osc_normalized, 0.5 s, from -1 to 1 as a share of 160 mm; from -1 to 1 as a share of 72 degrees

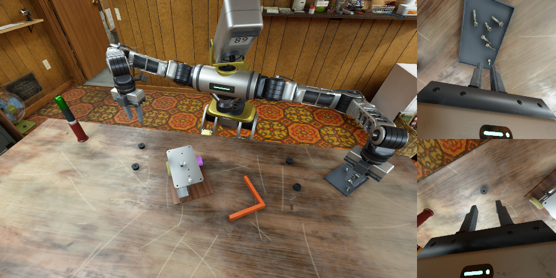R 380 -280 172, 0 0 -100, 0 100 0, 41. L 319 557 58, -2 1 -100, 59 80 0, 18. Base. Camera 871 215 635, -69 -25 -68, -34 94 -1

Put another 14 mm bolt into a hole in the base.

[0.000, 0.000, 0.000, 0.000, 0.000, 0.000, 0.26, -0.029, 0.058, -0.055, -0.009, -0.012, 0.063, 0.68, 0.000, 0.000, 0.000]
